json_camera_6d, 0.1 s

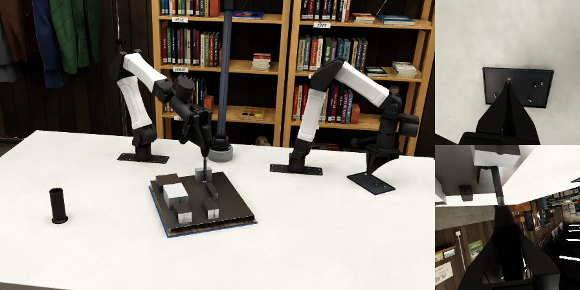R -37 2 1567, 64 65 -41, 70 -28 66, 33. L 532 94 1639, -8 95 30, -27 -31 91, 1. Camera 791, 2 -92 -40
{"right": {"position": [-0.037, 0.002, 1.567], "rotation": [-0.318, 0.704, 0.635, 0.700, -0.276, 0.658], "gripper": 0.033}, "left": {"position": [0.532, 0.094, 1.639], "rotation": [-0.960, 0.009, -0.279, -0.269, -0.306, 0.913], "gripper": 0.001}}

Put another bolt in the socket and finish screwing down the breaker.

{"right": {"position": [-0.037, -0.003, 1.565], "rotation": [-0.319, 0.703, 0.635, 0.700, -0.276, 0.658], "gripper": 0.023}, "left": {"position": [0.509, 0.107, 1.604], "rotation": [-0.977, -0.069, -0.203, -0.177, -0.278, 0.944], "gripper": 0.000}}
